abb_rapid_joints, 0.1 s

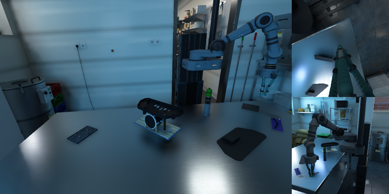R joints -38 -28 52 110 -5 21 -139, 331 422 91, 0 1 -100, -34 94 1, 13. Torso joints 827. Base. Camera 1286 -502 512, -93 3 -37, 5 100 -5
MoveAbsJ [-37.8,-28.0,51.5,109.7,-5.5,21.1,-139.3], vmax, fine, tool0;
g_MoveTo 13.5;
Set_torso [827.1];
Set_base [0.0,0.0,0.0];

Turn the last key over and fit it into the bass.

MoveAbsJ [-35.4,-27.7,43.4,117.2,-6.2,22.3,-132.7], vmax, fine, tool0;
g_MoveTo 4.1;
